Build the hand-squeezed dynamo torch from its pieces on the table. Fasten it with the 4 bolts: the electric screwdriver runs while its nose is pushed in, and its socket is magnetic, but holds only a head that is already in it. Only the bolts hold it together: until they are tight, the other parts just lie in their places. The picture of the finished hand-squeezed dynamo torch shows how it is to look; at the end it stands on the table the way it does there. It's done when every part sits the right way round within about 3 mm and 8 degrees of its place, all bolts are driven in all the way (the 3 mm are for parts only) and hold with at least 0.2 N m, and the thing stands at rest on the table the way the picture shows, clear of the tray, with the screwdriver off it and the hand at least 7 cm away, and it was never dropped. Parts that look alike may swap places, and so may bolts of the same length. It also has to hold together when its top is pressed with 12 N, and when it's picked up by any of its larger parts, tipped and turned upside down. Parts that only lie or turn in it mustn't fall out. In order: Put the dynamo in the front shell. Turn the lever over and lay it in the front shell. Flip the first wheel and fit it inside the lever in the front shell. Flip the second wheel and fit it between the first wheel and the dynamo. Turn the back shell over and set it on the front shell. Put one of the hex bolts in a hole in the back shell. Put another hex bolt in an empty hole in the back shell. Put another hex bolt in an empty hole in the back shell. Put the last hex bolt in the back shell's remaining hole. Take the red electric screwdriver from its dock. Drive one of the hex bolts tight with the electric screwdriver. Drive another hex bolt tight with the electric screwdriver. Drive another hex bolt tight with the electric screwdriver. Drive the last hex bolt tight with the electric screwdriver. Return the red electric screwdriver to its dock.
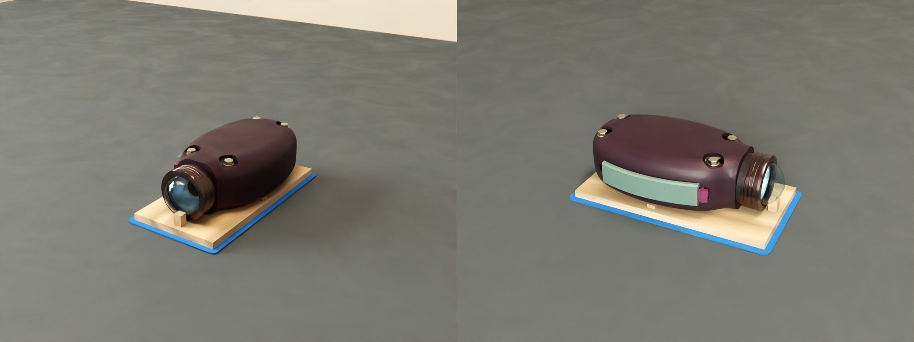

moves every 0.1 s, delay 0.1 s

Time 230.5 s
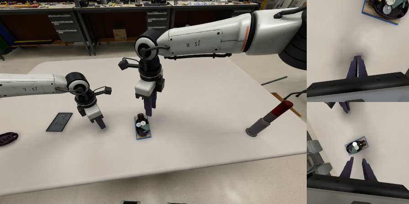C548 R501596323498600500537501593035e572514294 L442627324500600500558500419005e389530278 E502547

R499496489501499517500 L506483497500496495500
R498495487500499520500 L510483495499492491500
R498495486500499522500 L514484492498488487500
R498494485501499523500 L518485490497486484500
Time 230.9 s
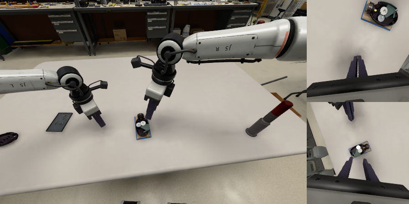C548 R501594318472596501535509593042e592518290 L445620322510599500565493425005e384529273 E502547

R499493484501499523500 L520485489495485483500
R499492484501499524500 L522484489494484482500
R499492484501499524500 L522484488493483481500
R500491484501499525500 L521484487492484481500
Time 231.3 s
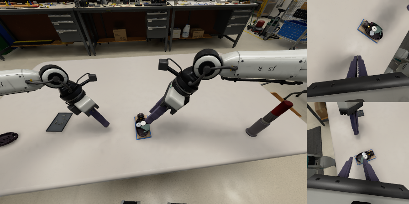C548 R500591311440580503529519594042e613530280 L455612317536593498576469443005e378532264 E502547

R500491483501499525500 L521483488491485481500
R501491484501499524500 L521483488490486481500
R501490485501499524500 L520483488489487481500e492504484
R502490485501499524500 L520483487488487481500
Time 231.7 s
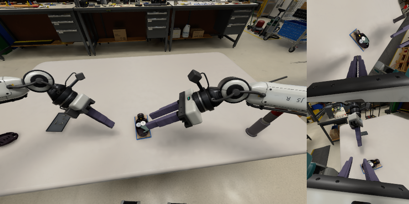C548 R501587304415552503519526595042e626546266 L464605312562578497574441468005e373534256 E502547

R503490484501500523500 L520483488487488482500
R503490485501500522500 L519482489486489482500
R502491486502499521500 L519482489486490481500
R502492488502499519500 L519481488485491481500
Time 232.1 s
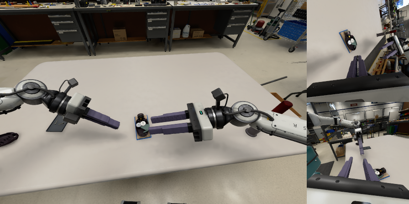C548 R503583297402520504510529595042e630563251 L473597307582557497557418495005e371538251 E502547

R502493491501500515500 L519481488484492481500
R502495494501500510500 L518481488483494481500
R501498497501500505500 L518481488483495481500
R500500499500500502500 L517481488483495482500
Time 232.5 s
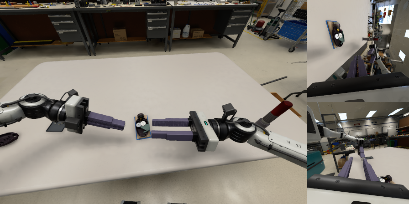C548 R504580294400501504504528596042e629571245 L481589301595531496531408523005e371541250 E502547

L517482490484496484500
L517484491486498485500
L517488493489499488500
L519492495493499492500
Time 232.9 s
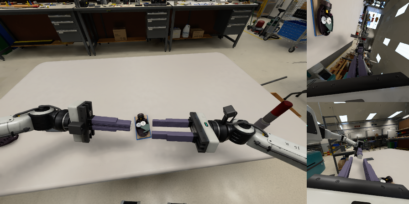C548 R504580294400500504504528596042e629571245 L488581297600506496507411545005e372546252 E502547

L520495496496500496500
L518498497e506503512
L514500499
R500500500 L510500500
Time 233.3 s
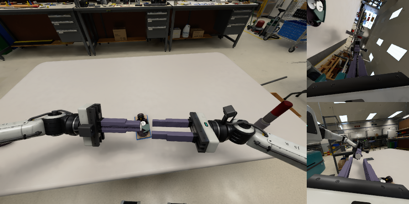C548 R504580294400500504504528596042e629571245 L497580296600500496502413550005e375548256 E502547

L505500500
L502500500
hold
hold
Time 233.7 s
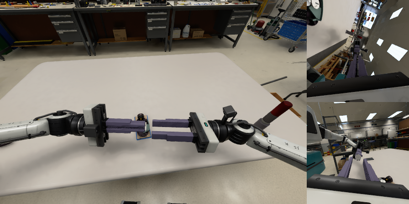C548 R504580294400500504504528596042e629571245 L499580296600501496502413550005e375549257 E502547

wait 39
R500500500500500500492
R495500501
R488500501
R487500501
R492500501500500500500
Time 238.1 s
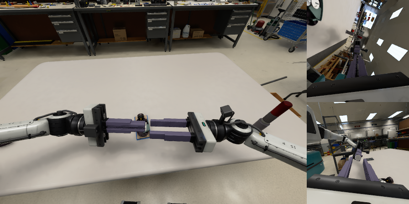C548 R501580294400500504504528596042e627573247 L499580296600501496502413550005e375549257 E502547

R496499500
R498500500
R499500500
hold
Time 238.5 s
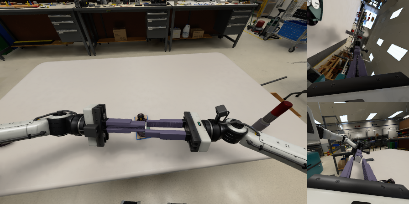C548 R499580294400500504503528596034e626573248 L499580296600501496502413550005e375549257 E502547

R500500500500500500466
hold
hold
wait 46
E511500
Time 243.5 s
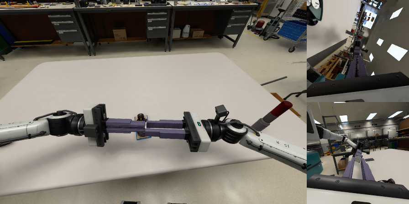C548 R499580294400500504504528596026e626573248 L499580296600501496502413550005e375549257 E502547

E529500
E542500
E537500
hold
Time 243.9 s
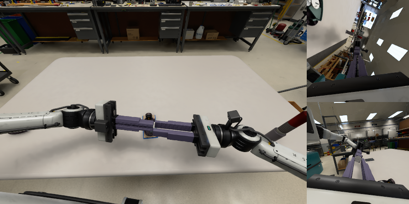C548 R508580294402500518517528594026e628573231 L508580296598501482509413549005e381549275 E510547

hold
hold
hold
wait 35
L500500500500500499514
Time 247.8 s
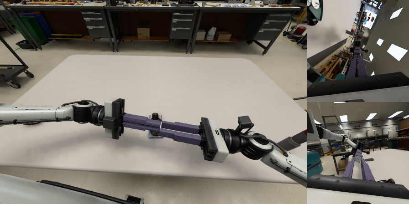C548 R510580294402500521520528594026e628573227 L511580296598501479511413548005e382549279 E512547

L500500500500500499511
hold
hold
hold
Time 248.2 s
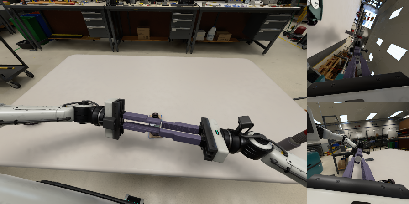C548 R510580294402500521520528594026e628573227 L511580296598500479510413548016e382549279 E512547

hold
R501500500 L498500500
R502500500 L495500501
R503500499501499500500 L490500502
R505500499502499500500 L484500503500500501500
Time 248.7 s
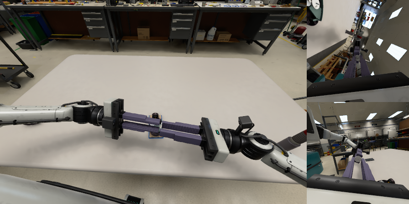C548 R511580294402500521520528594026e628573226 L509580296598500479510413548016e381548278 E512547

R505502501504498499500 L477501505500500502540
R503504503508495497500 L468504507501500504540
R500506506512492495500 L462507509502500506540
R497508508514490494500e492501526 L460509509503500509540
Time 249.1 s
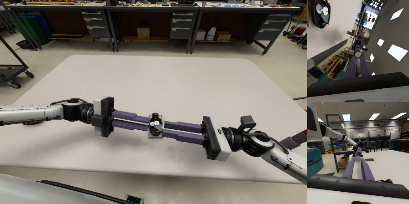C548 R513581295401501515515518597026e627574229 L497581299598505480514413548032e376544270 E512547

R495510509516488493500 L459511509504501511540
R494511510518487492500 L456512511504501513540
R494512511518486490500 L455513511504501513540
R494512511518486490500 L456513511504501513540
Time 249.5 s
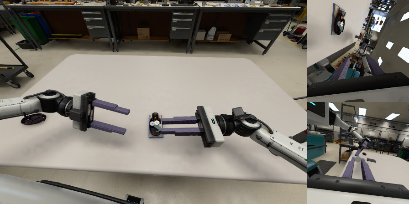C548 R510586299401510497496492600026e621574243 L478585303595523480530414542087e371539260 E512547

R494512511519486489500 L456512511505501513528
R495512511518486489500 L455513512505501514500
R496512511517486489500 L453513513504501514500
R496513511517485488500 L452513512504501514500
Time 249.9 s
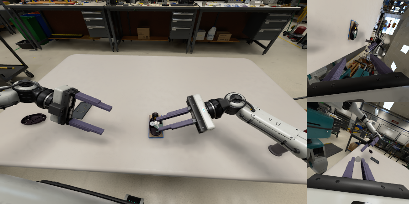C548 R508591304406529481472468590026e613570258 L457591308588544482547420536110e369537254 E512547

R496513512517485487500 L452513511505501514500
R497512512517486487500 L453511511505501514500
R498512512516486486500 L454511512504502514500
R498512513516486485500 L452513513504502514500
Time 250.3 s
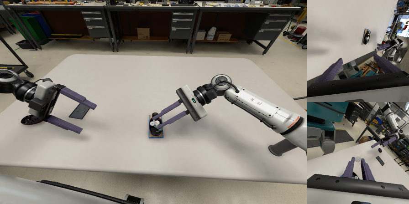C548 R507597309420552471445455570026e603562270 L436596313577562484564429530124e369536252 E512547

R498512513516486485500 L451514513504501515500
R498512512515487486500e479477519 L452512511504501514500
R499511513515487485500 L453510511504502514500
R499511514515487484500 L451511513504502515500
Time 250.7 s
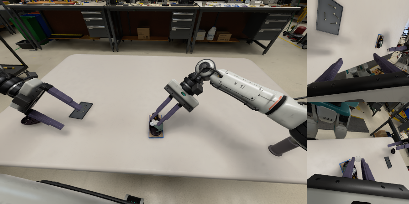C548 R506602314441575471422456545026e593552279 L414602319561578487578443525124e369536253 E512547

R499511515515487483500 L450512514504502515500
R500511516516488482500 L450512513504502515500
R501510515515488482500 L451511512504502515500
R501509514514489483500 L453510511504501514500
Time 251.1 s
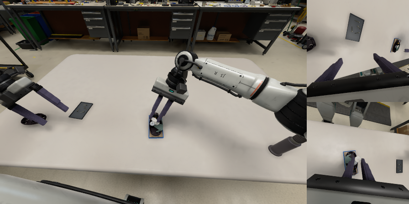C548 R506607321468593482406472519026e581544285 L391607324542590491590461520124e370536256 E512547

R500509513513491484500 L455510512504501513500
R500511512511492485500 L454510513504502514500
R500512511509493487500 L453510513503502515500
R500512507506496492500 L454510512503502514500e503498510
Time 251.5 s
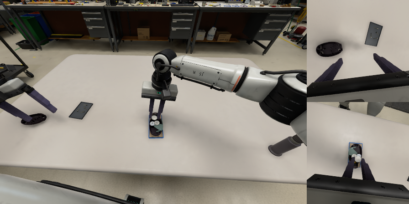C548 R506612327493600496400494502026e570539287 L370611329522597495596479516124e371537260 E512547

R500511504504498496500 L458510511503502513500
R500509501 L462512510503501512500
R500507500 L470514509503501509500
L480513506502501506500
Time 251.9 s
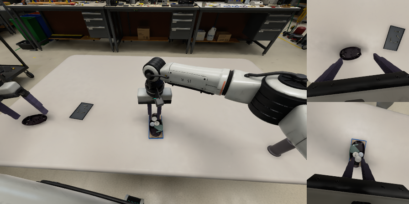C548 R506617328499600501400499499026e568541287 L352617334504600498599496514124e373539264 E512547

L490512503501500504500
R500500500 L497509502
L499506501
hold
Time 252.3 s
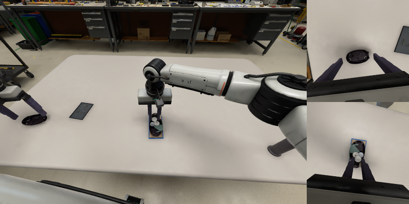C548 R506618328499600501400499499026e568541287 L348622335500600500599500514124e373540265 E512547

hold
hold
hold
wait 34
R500502500499500499500
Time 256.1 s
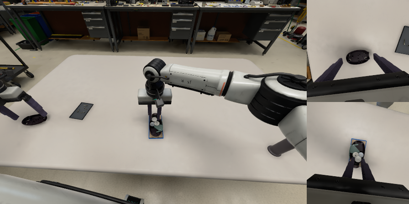C548 R506618328499600501400499499026e568541287 L348622335500600500599500514124e373540265 E512547

R500503499498500499500
R500503499
R500502501
R500502501
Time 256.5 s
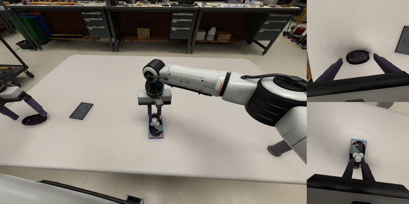C548 R506619328500600499400500499026e566542287 L348622335500600500599500514124e373540265 E512547

hold
R499501500
hold
R500500500
R501500500
R500500500
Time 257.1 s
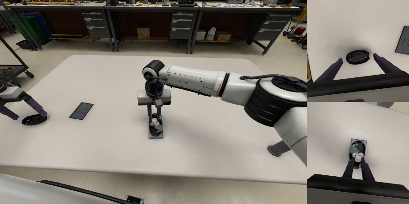C548 R506619328500600499400500499026e566542287 L348622335500600500599500514124e373540265 E512547

hold
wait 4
R500501500
hold
hold
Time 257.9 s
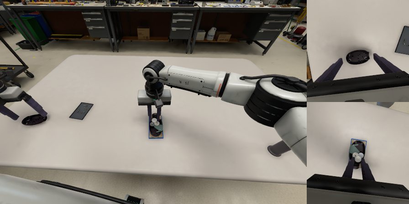C548 R506620328500600499400500499026e566542287 L348622335500600500599500514124e373540265 E512547

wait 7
R500501500
R500502500500503500500
R501503500500506500500
R501503500500505500500
R500503500
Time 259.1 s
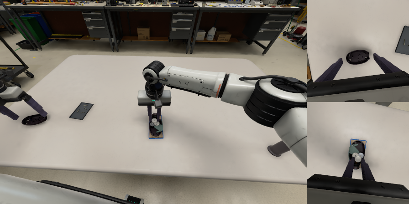C548 R506621328500600499400500504026e566543287 L348622335500600500599500514124e373540265 E512547

hold
R500501500
hold
hold
R500500500500497500500
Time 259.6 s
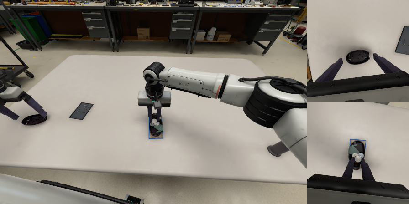C548 R506621328500600499400500505026e566543287 L348622335500600500599500514124e373540265 E512547

R500500500500494500500
R500500500500495500500
hold
R500501501500499500500
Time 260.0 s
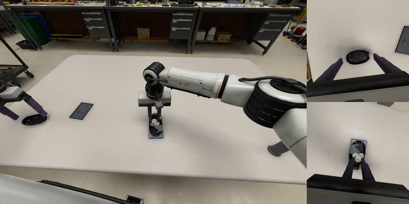C548 R506621328500600499400500499026e566543287 L348622335500600500599500514124e373540265 E512547

hold
R500501501
R500502500
hold
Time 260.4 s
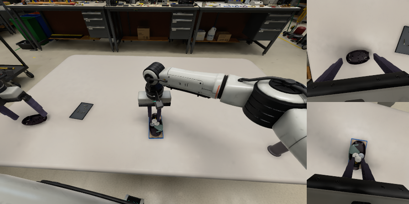C548 R506622329500600499400500498026e566543287 L348622335500600500599500514124e373540265 E512547

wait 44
R501500500500500500514
R501500500500500500504
hold
hold
hold
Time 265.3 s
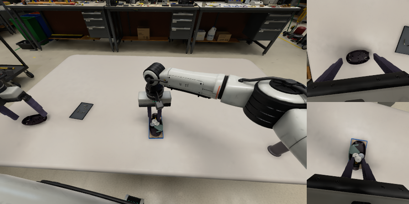C548 R507622329500600499400500498029e566543287 L348622335500600500599500514124e373540265 E512547

hold
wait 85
L500502499500500500492
R499497500 L500507499
R499492500500500500506 L500512499500499500500
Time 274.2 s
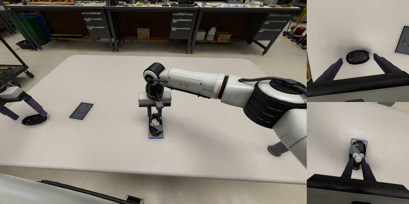C548 R507622328500600499400500498030e566543287 L348623335500600500599500514124e373540265 E512547

R500488500 L501515499500498500500
R500485500 L501514499
R500479500 L500509500
R500476500 L499505500
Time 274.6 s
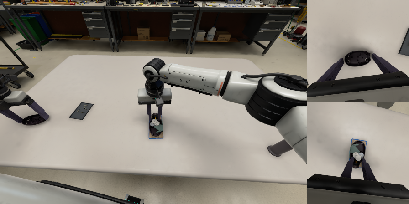C548 R506616329500600499400500498036e567539287 L348629335500600500599500515116e374541266 E512547

R500478500 L500503500
R500483501
R501491501
hold
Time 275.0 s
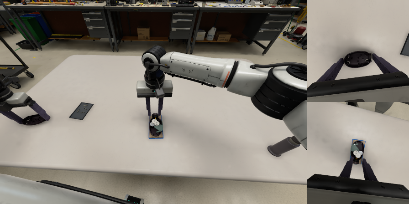C548 R506607329500600499400500498036e567536287 L348630335500600500599500515116e374542266 E512547

hold
L500500500500500500460
L500500500500500500460
L500500500500500500460
hold
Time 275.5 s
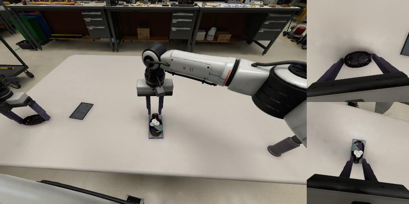C548 R506607329500600499400500498036e567536287 L348630335500600500599500515110e374542266 E512547

L500500500500500500490
L500500500500500500490
L500500500500500500490
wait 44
R500499499500501501540 L500498500
R500498497500502504540 L500495500
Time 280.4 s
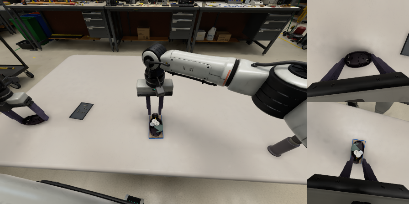C548 R506607329499600499400499499036e568536287 L348630334500600500599500515102e374541266 E512547

R501497494501505507540 L501491500500499500500
R501495490501508511540 L505487499500498499500
R502493487501510516525 L513484497499495497500
R502491485500512520500 L523483494498492493500
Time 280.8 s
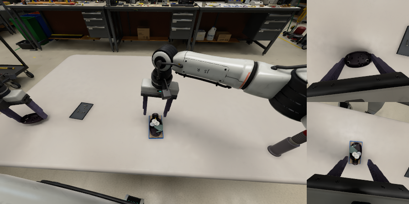C548 R507605325483598502402483510086e582538285 L351625334502600499598498519102e373540264 E512547

R502489483499513521500 L532485492497489491500
R503488483498513522500 L539488491496486489500
R503488483497512523500 L544490489494484487500
R503487482496512523500 L548489488493483486500
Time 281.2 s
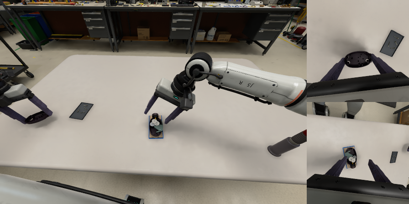C548 R508600317452587507417452529086e604546274 L367619330518598496590485540102e371538260 E512547

R503486482495512523500 L550489488492483487500
R503486482494511524500 L550488488491483487500
R504486482493510525500 L548488488491484487500
R504486482492509525500 L546488489491485487500
